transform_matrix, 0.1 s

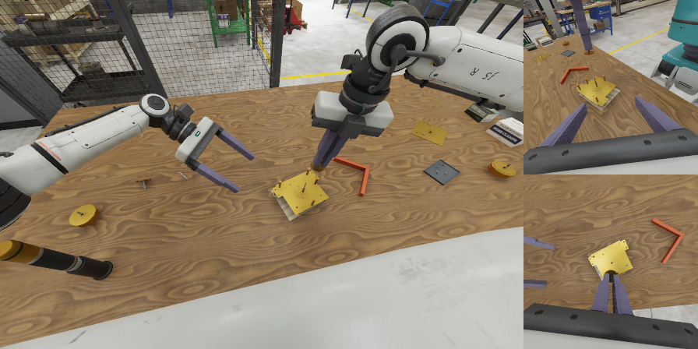R 397 -221 211, 6 8 -99, -33 -94 -10, 9. L 453 -26 149, -41 -70 -58, -87 50 0, 110. Base. Head -12 54. Camera 141 -15 554, 58 -12 -81, -21 -98 0
right matrix: 0.942 -0.328 0.065 0.397 -0.333 -0.939 0.083 -0.221 0.034 -0.100 -0.994 0.211; gripper: 0.009
left matrix: -0.292 -0.866 -0.407 0.453 -0.502 0.501 -0.705 -0.026 0.814 -0.002 -0.581 0.149; gripper: 0.110
base: 0.000 0.000 0.000
head: -0.208 0.942

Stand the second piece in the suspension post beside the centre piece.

right matrix: 0.848 -0.530 0.027 0.395 -0.530 -0.847 0.025 -0.231 0.010 -0.035 -0.999 0.198; gripper: 0.000
left matrix: -0.292 -0.865 -0.407 0.452 -0.503 0.501 -0.704 -0.026 0.813 0.000 -0.582 0.148
